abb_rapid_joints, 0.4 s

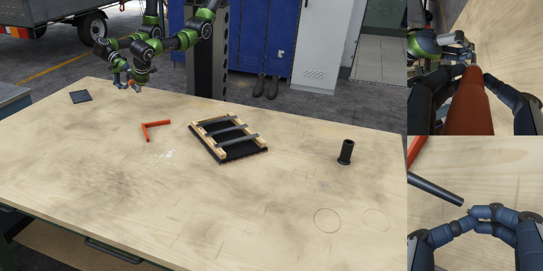R joints 13 3 94 62 -100 75, 518 -164 93, 23 36 -90, 14 -93 -34, 0, tips 0 -4 128, 12 3 130, -12 4 130. L joints -17 38 56 15 -97 -104, 587 -77 168, -43 -70 -57, 30 48 -82, 19, tips 0 16 144, 12 -21 146, -12 -19 146. Torso joints 658. Base. Camera 1759 776 764, -78 -33 -53, -39 92 0
T_ROB_R: MoveAbsJ [12.8,3.4,93.7,62.0,-99.5,75.4], vmax, fine, tool0;
T_ROB_R: g_MoveTo 0.0;
T_ROB_R: Set_thumb [0.0,-4.4,127.8];
T_ROB_R: Set_index [11.5,3.3,130.0];
T_ROB_R: Set_middle [-11.5,4.2,130.0];
T_ROB_L: MoveAbsJ [-16.8,37.9,56.3,14.9,-97.4,-103.6], vmax, fine, tool0;
T_ROB_L: g_MoveTo 19.0;
T_ROB_L: Set_thumb [0.0,16.4,144.0];
T_ROB_L: Set_index [11.5,-20.7,146.0];
T_ROB_L: Set_middle [-11.5,-18.7,146.2];
Set_torso [657.8];
Set_base [0.0,0.0,0.0];

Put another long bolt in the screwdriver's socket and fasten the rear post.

T_ROB_R: Set_thumb [0.0,-3.9,127.2];
T_ROB_R: Set_index [11.5,3.0,128.9];
T_ROB_R: Set_middle [-11.5,2.4,129.0];
T_ROB_L: MoveAbsJ [-17.2,36.5,58.7,14.9,-98.2,-103.0], vmax, fine, tool0;
T_ROB_L: g_MoveTo 4.3;
T_ROB_L: Set_thumb [0.0,-4.3,134.7];
T_ROB_L: Set_index [11.5,-2.7,139.7];
T_ROB_L: Set_middle [-11.5,-0.6,139.3];
Set_base [0.0,-0.1,0.0];
